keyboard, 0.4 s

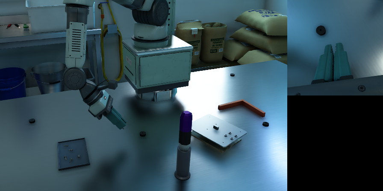R -80 535 864, 64 77 -2, -3 0 -100, 6. Camera 1364, 0 44 90, 100 1 0

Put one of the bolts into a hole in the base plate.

> d80 r1 w34 k2 q16 j13 x6
